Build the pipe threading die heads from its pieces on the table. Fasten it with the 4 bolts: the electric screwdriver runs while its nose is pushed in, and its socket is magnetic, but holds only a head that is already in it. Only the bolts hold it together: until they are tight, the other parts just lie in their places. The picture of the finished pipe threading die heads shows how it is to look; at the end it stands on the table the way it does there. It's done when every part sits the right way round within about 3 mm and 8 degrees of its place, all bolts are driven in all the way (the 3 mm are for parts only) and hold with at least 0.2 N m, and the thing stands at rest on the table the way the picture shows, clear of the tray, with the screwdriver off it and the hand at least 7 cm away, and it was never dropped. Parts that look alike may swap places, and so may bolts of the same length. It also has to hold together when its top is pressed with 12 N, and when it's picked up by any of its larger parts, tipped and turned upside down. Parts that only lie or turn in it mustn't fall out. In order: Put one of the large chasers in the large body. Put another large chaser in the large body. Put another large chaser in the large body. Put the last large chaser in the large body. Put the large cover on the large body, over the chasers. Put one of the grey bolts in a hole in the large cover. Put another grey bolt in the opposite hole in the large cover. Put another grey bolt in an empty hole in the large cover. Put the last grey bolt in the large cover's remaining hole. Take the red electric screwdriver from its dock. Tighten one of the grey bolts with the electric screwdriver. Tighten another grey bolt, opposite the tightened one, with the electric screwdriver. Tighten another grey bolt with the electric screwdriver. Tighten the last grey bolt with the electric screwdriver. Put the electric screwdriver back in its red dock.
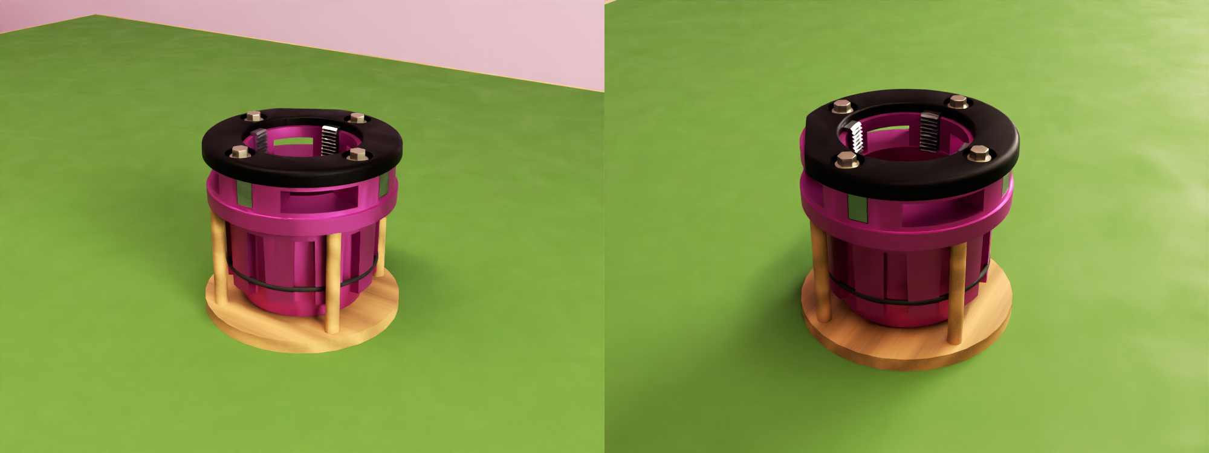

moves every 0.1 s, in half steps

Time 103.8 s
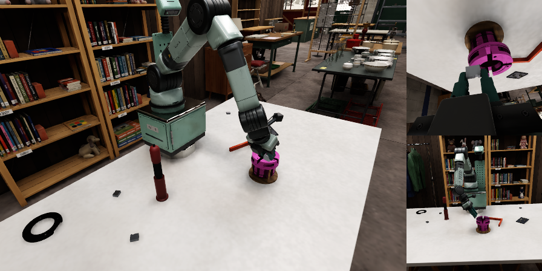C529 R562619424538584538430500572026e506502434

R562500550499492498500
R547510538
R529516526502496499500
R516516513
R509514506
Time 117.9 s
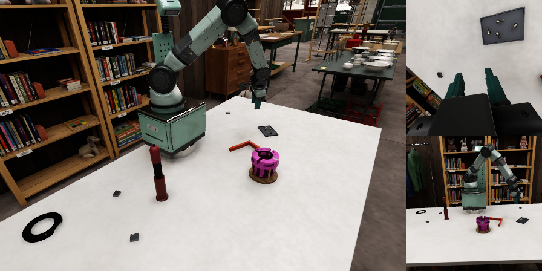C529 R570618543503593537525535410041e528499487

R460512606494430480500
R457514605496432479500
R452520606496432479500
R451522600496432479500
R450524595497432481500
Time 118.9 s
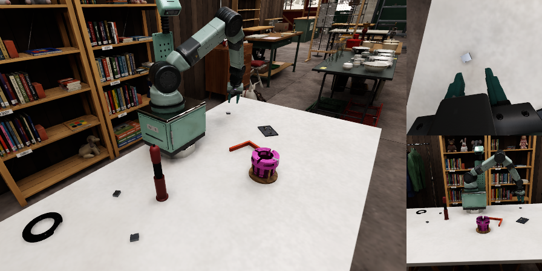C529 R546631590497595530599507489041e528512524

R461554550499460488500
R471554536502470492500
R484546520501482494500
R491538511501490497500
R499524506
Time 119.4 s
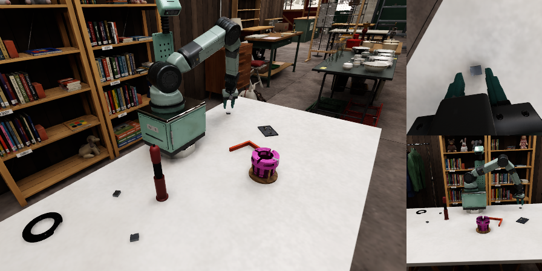C529 R539644598496596529599500514041e528522534

R499514503
hold
hold
hold
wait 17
R500502500500500500496
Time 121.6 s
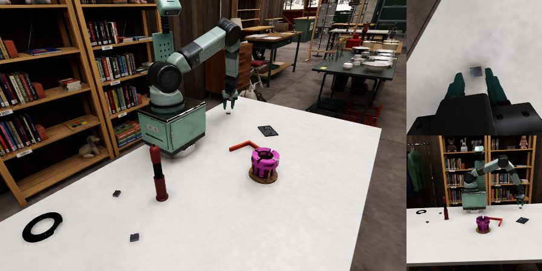C529 R539645598496596529599500513041e528523534

R499508498
R501518497
R502528496
R504534495
R502532496
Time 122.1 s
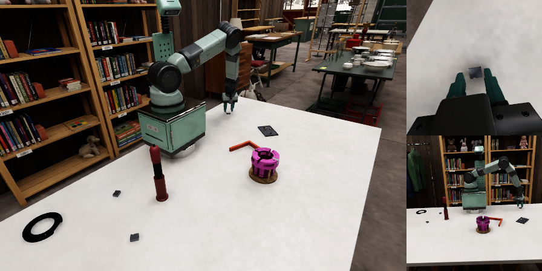C529 R539650598496596529599500513037e530527536

R502524499
R500516500
R502508499
hold
hold
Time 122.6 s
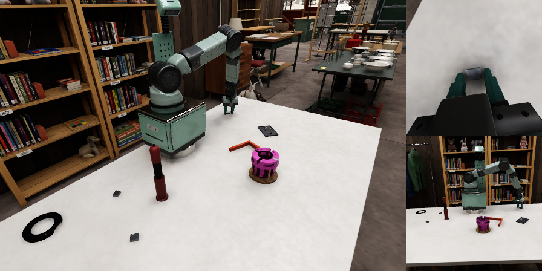C529 R540654597496596529599500513037e530530536

R500500500500500500464
hold
hold
hold
hold
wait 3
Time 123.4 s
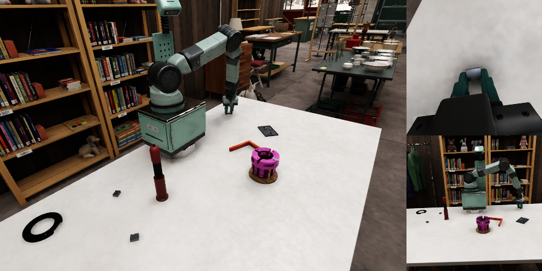C529 R540654597496596529599500513026e530530536

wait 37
R498494501
R500484500499500498500
R504470488486500493500
R512456471468498485500
R517452450446496473500
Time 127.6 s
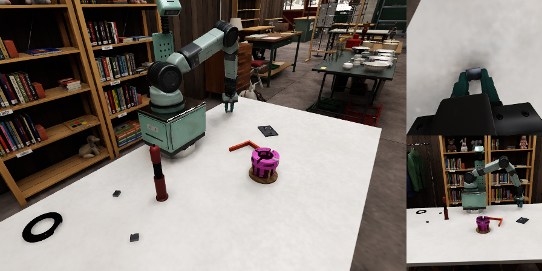C529 R540650596499597523599498514026e524523540

R525452433427494466500
R530464422413492466500
R533476416405494469500
R532494414402494476500
R532506419404496482500
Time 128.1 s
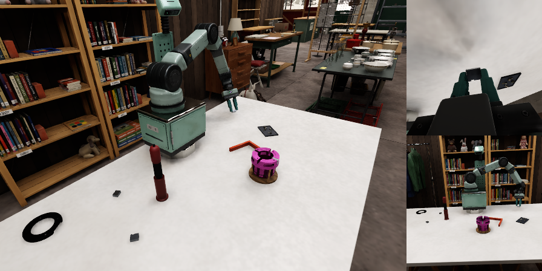C529 R548641576525583451595487527026e504529561

R528520426414500490500
R521530441426502494500
R515534457447502496500
R508532476468502499500
R507522488486500500500
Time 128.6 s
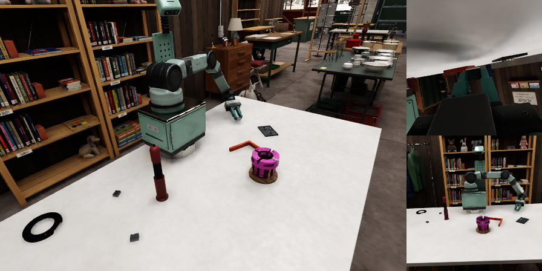C529 R552647563528545415595499530026e503562568

R504514495
hold
hold
hold
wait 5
R498504501
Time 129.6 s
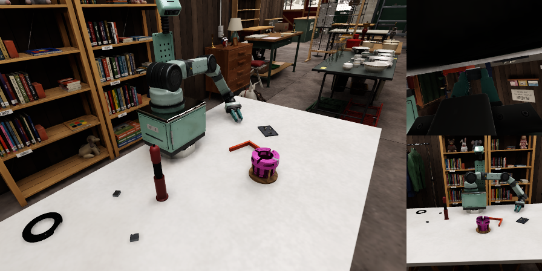C529 R553650562528542414595500530026e503566568

R498508501
R500508500
R500508500
R500508500
R500508500
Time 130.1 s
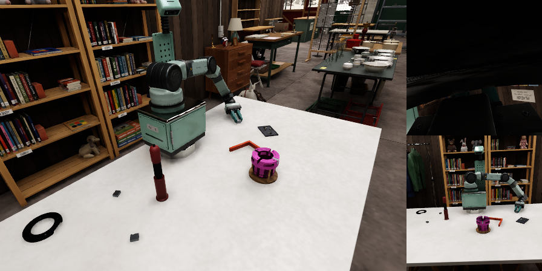C529 R553651562528542413595500530026e503568568

R500500500
hold
hold
hold
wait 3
R500500500500500500515
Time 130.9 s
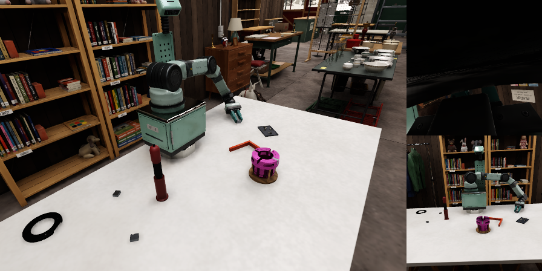C529 R553651562528542414595500530026e503567568

R500500500500500500510
hold
hold
hold
hold
R499500498504502502500
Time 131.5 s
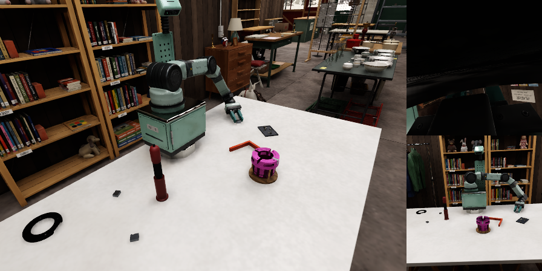C529 R553651562528542414595500530036e503567568

R499500498512502504500
R502498496526504507500
R504498495541506511500
R504498495550508515500
R499500498554508517500
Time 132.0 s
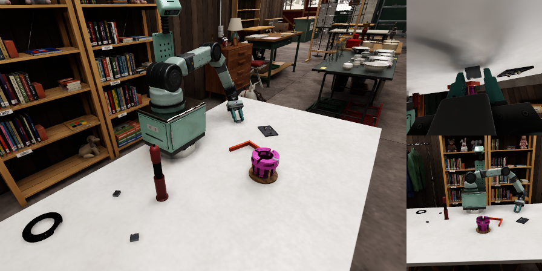C529 R553651561519569430597500526036e509550564

R499500498548506514500
R502498499537504509500
R500500500522504505500
hold
hold
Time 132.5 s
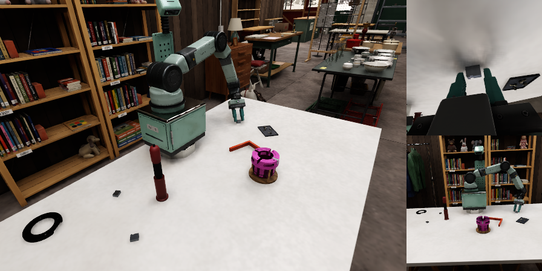C529 R553651561513584447597500522036e515535556

hold
hold
hold
hold
hold
hold
R500500500500500500465
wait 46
R500498500
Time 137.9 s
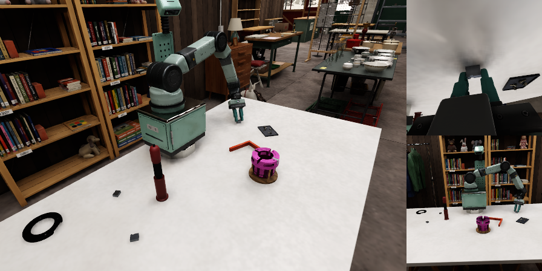C529 R553651561513584447597500522026e515535556

R500490500
R501474497501498502500
R502452489507498503500
R505432478511498505500
R507416464518496505500
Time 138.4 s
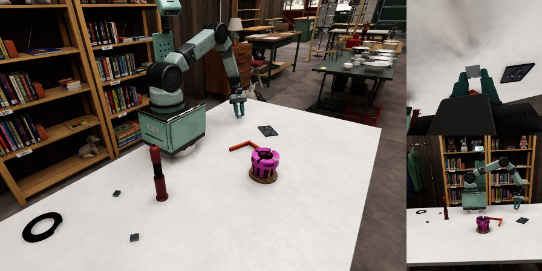C529 R554640558512587452597500524026e515526551

R510412450523494506500
R513416436529492507500
R514424423533490507500
R513434415537486505500
R514444409534486501500
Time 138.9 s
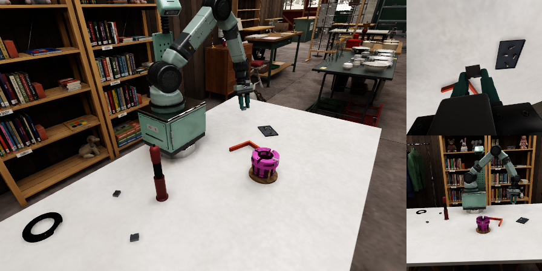C529 R557621539511597479594496533026e515498524

R514452405533484495500
R516456398531484489500
R515462396526482485500
R515468396519484482500
R515472392513484480500
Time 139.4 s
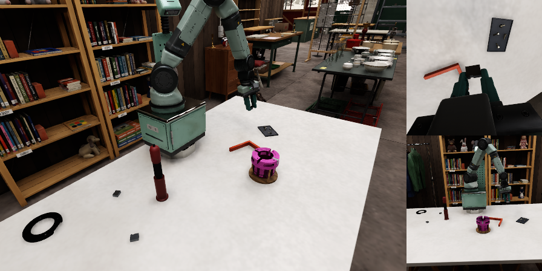C529 R561610513524597504587476544026e510484495

R514478395507484478500
R515484392499484477500
R516488386492486477500
R517492388483486478500
R517496388476488482500
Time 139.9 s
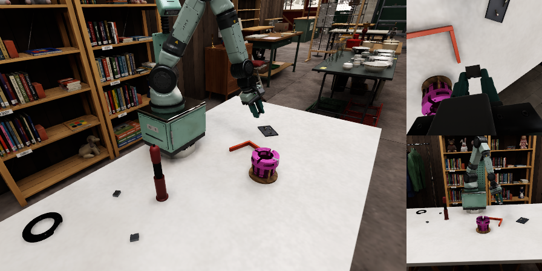C529 R564607485542591503574464557026e504480487

R518502390470490487500
R518508390464492493500
R520516389460494498500e548536550
R519522394459496503500
R517530402461496507500
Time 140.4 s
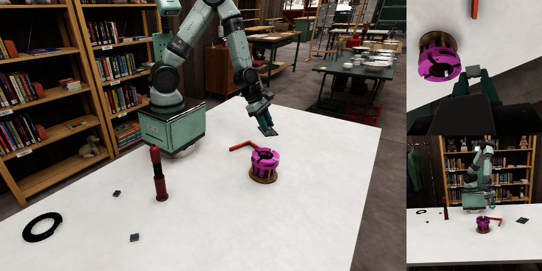C529 R569611457545587478568482571026e514487498

R515536418464498507500
R512542439471500507500
R508542461480500506500
R506536479489500505500
R501528490
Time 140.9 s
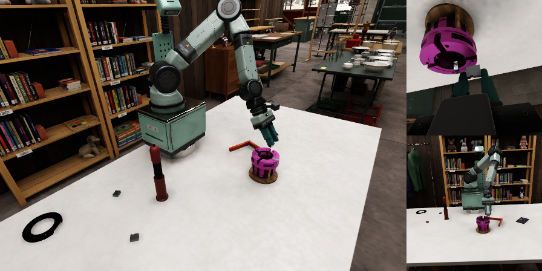C529 R571620445541584463568499573026e528503509

R501520497
R500512500
hold
hold
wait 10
R500504500
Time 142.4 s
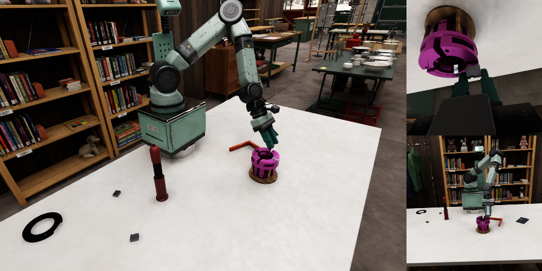C529 R571623445540584463568499573026e530506510

R500506500500498500500
R500508500
R499506498
R499506498
R500506500
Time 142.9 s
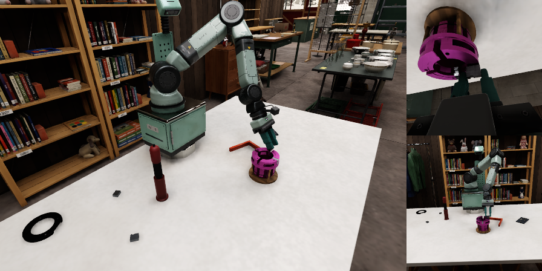C529 R571624444541584463568499574026e531508510

R500508500
R501510502
R500510500
R500510500
R500512500
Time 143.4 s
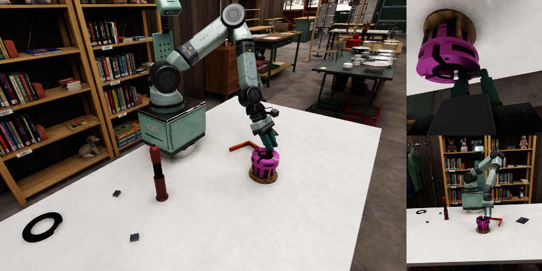C529 R571627445541584463568499574026e533511510

R500512500
R500512500
R500510500500498500500
R499510498
R498508497
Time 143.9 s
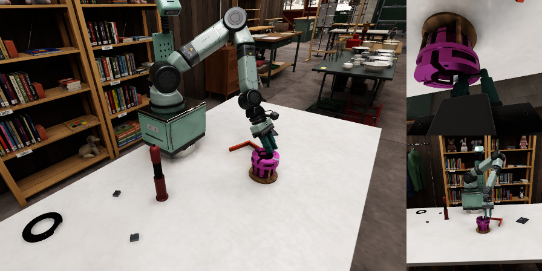C529 R571629445541584464567499574026e534514511

R498506497
R499508498
R499512498
R500500500
R499500498
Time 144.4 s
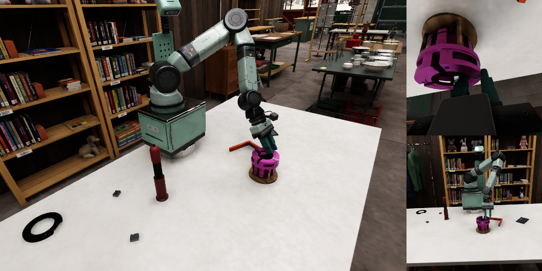C529 R571630444541583463567500574026e535514511

hold
hold
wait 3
R499500498500500500514
R500500500500500500507
R501500502
